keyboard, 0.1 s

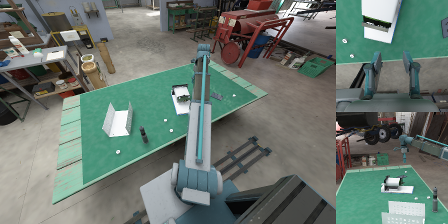R 224 515 761, 0 100 0, 90 0 43, 49. Base. Head -28 50. Camera 806, 0 76 65, 100 0 0

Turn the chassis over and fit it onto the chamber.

> a22 f3 s8 e1 x14
